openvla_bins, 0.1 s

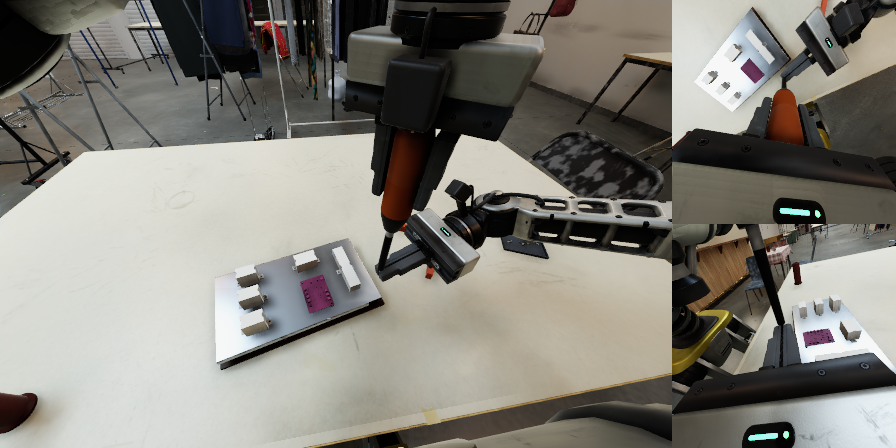R 76 72 347, -90 42 -12, -40 -66 64, 1. L 66 -36 228, 0 69 72, 85 38 -37, 34. Base. Head -8 46. Camera 450, 0 -69 -72

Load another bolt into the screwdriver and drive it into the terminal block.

128 128 128 128 128 128 0 128 128 128 128 128 128 0 128 128 128 128 128
